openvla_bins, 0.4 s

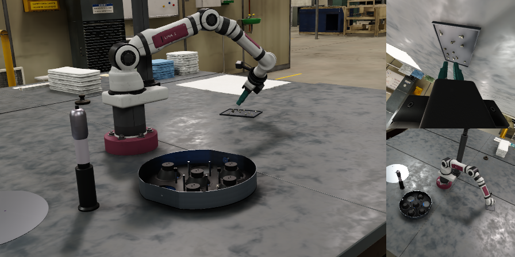R 191 -111 1772, -30 53 79, -60 54 -59, 13. Camera 435, -5 -96 -27

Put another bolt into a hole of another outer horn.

132 127 134 107 73 41 42
